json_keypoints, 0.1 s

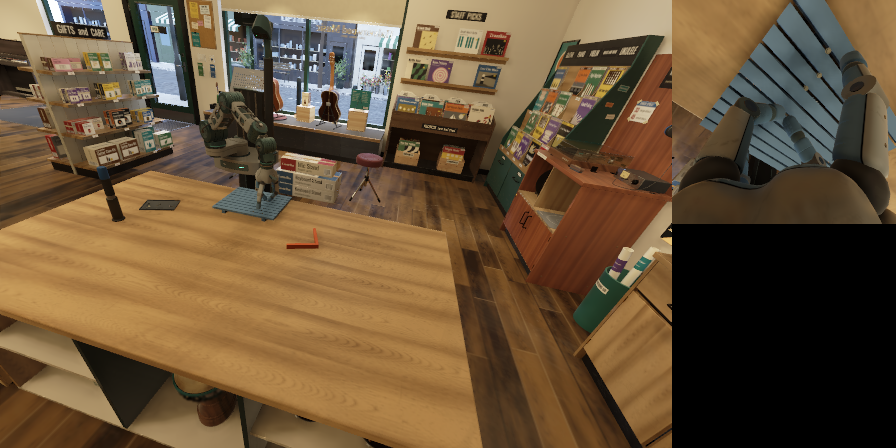R 429 383 61, 0 0 -100, 2 -100 0, 3, tips 0 -11 156, 97 0 156, 0 11 155, -97 0 156. Base. Camera 1580 959 695, -84 -16 -51, -24 96 10
{"arm": {"points": [429.3, 382.4, 181.5, 429.0, 393.9, 61.5, 429.5, 371.3, 61.4], "thumb": [0.0, -10.9, 155.7], "index": [97.2, 0.0, 156.0], "middle": [0.0, 10.7, 155.5], "ring": [-97.4, 0.0, 155.8]}, "base": [0.0, 0.0, 0.000]}

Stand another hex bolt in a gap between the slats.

{"arm": {"points": [443.3, 379.6, 172.3, 443.1, 389.7, 52.3, 443.5, 369.7, 52.3], "thumb": [0.0, -5.6, 152.8], "middle": [0.0, 1.0, 149.9], "ring": [-97.3, 0.0, 155.9]}}
